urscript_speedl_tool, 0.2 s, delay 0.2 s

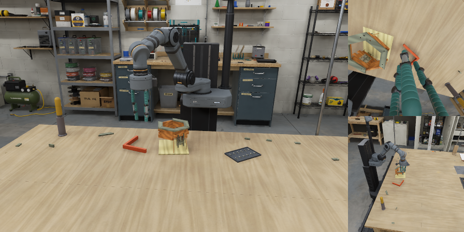R -143 411 1154, 2 100 0, -46 1 -89, 46. Base. Camera 595, 0 33 94, 100 0 0

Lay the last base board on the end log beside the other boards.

speedl(in_tool([-0.007, -0.002, -0.015, 0.00, 0.00, 0.00]), a=5)
rq_move(157)
set_base([0.000, 0.000, 0.00])
